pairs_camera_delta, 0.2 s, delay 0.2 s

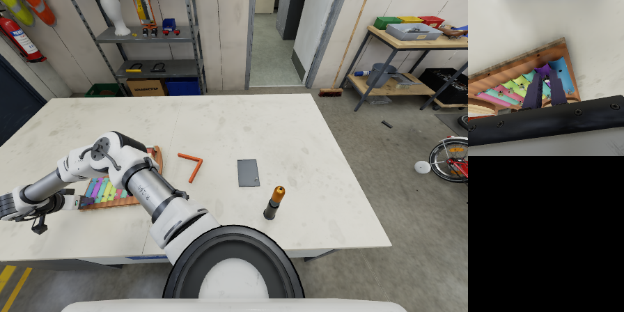R -583 175 688, 2 19 98, -100 -4 3, 13. Base. Head 0 52. Camera 694, 0 -62 -79

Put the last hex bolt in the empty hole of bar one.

position x=+0 y=-7 z=-9 grip=+1 | base forward=+0 left=+0 turn_left=+0.0 | head pan=-0.1 tilt=+0.0
